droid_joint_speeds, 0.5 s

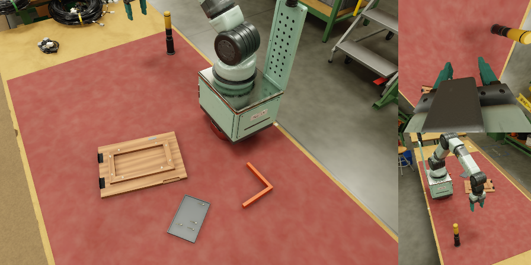R joints 74 40 -1 80 1 60 4, 146 -572 1047, 0 0 -100, -98 -17 0, 62. Camera 551 655 1690, -33 -57 -76, -86 51 -1

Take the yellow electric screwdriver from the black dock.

[0.34, 0.04, 0.00, -0.07, 0.00, 0.03, -0.49, 0.34]
